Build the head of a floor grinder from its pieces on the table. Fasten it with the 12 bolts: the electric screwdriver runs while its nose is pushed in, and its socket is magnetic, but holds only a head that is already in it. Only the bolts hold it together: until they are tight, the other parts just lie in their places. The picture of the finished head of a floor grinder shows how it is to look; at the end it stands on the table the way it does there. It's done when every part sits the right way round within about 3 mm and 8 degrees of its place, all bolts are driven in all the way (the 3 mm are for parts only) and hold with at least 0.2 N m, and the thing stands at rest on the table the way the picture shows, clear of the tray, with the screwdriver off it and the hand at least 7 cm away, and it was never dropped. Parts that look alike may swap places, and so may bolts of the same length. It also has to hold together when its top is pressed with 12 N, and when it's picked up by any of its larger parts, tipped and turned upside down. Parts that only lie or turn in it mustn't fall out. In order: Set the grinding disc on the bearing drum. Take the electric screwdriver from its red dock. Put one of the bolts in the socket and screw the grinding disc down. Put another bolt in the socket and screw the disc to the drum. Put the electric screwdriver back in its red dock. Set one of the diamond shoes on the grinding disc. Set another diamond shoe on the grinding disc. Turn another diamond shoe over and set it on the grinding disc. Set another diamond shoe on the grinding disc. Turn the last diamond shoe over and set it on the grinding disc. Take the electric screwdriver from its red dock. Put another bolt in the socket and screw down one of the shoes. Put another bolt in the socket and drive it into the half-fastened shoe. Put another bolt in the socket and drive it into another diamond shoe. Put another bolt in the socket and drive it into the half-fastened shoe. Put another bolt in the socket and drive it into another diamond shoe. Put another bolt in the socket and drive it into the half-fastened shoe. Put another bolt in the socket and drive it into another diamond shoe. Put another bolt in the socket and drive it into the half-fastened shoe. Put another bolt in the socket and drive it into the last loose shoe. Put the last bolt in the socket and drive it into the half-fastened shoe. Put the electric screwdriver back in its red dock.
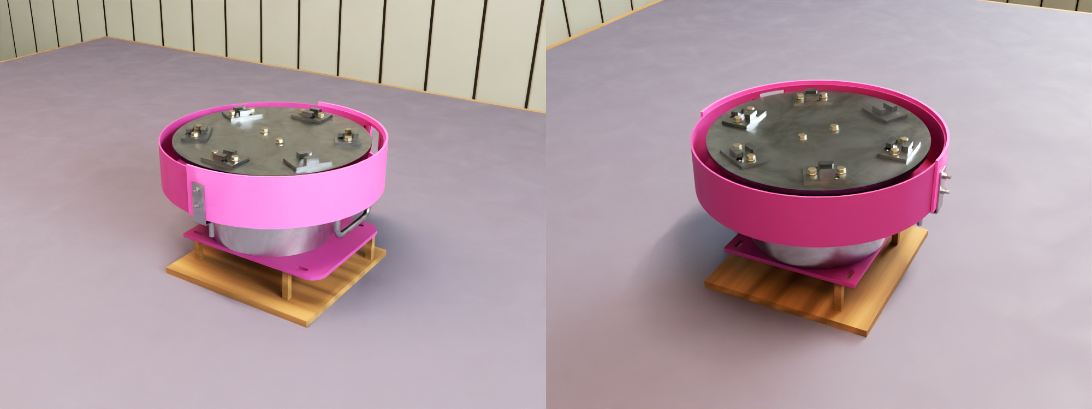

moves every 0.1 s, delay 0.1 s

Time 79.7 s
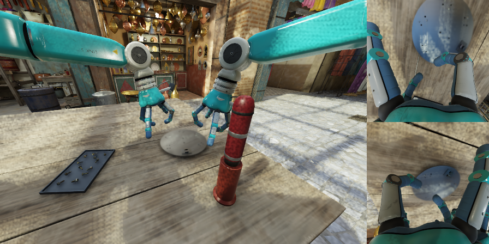C525 R522547338475597504404475513034t500476611i596500608m500523611r409500613e587479287 L482547346525597497596475487034t500524611i596500608m500476611r404500608e412485304 E507525

hold
hold
hold
hold
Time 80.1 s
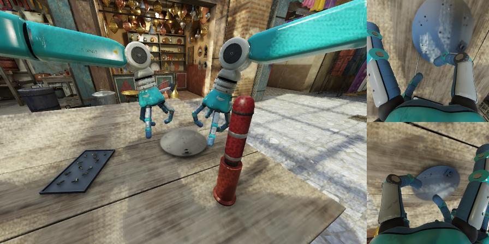C525 R522547338475597504404475513034t500476611i596500608m500523611r409500613e587479287 L482547346525597497596475487034t500524611i596500608m500476611r404500608e412485304 E507525

hold
hold
hold
hold
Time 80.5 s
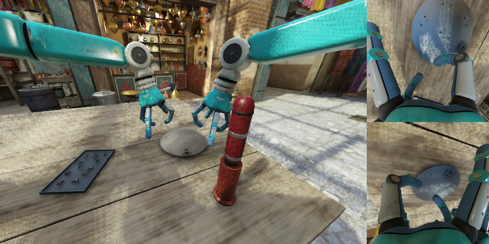C525 R522547338475597504404475513034t500476611i596500608m500523611r409500613e587479287 L482547346525597497596475487034t500524611i596500608m500476611r404500608e412485304 E507525

hold
hold
hold
hold
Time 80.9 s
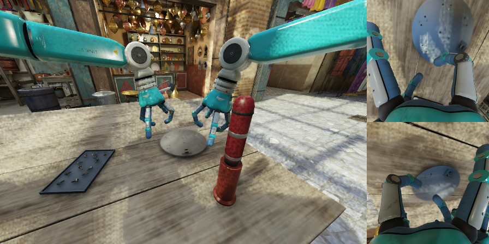C525 R522547338475597504404475513034t500476611i596500608m500523611r409500613e587479287 L482547346525597497596475487034t500524611i596500608m500476611r404500608e412485304 E507525

hold
hold
hold
hold
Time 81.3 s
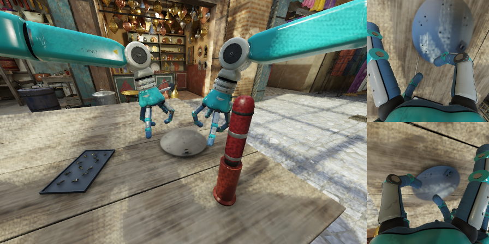C525 R522547338475597504404475513034t500476611i596500608m500523611r409500613e587479287 L482547346525597497596475487034t500524611i596500608m500476611r404500608e412485304 E507525

hold
hold
hold
R500499500
